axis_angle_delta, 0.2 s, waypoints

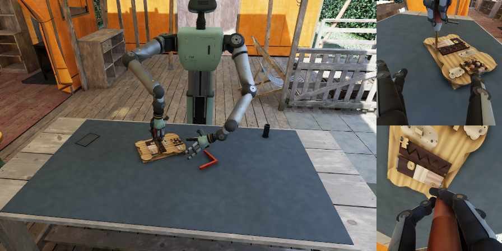R 540 -243 140, 6 -13 -99, 50 86 -8, 25, tips 0 -12 142, 23 -10 142, 0 30 148, -23 -3 144. L 530 -48 85, 0 -91 -42, -100 0 0, 126, tips 0 76 145, 23 -102 130, 0 -74 147, -23 -102 129. Base. Camera 1768 78 987, -85 -8 -52, -9 100 0

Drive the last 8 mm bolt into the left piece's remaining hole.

right position: -0.1 0.0 -0.5; rotation: -0.58 0.80 0.13 0.3; gripper: 1.0; thumb: 0.0 2.3 -1.4; index: 0.0 -0.1 -0.1; middle: 0.0 -3.2 -1.1; ring: 0.0 -0.5 -0.2
left position: 0.0 0.0 0.0; thumb: 0.0 0.0 0.0; index: 0.0 -0.1 -0.2
base: 0.0 0.0 0.0
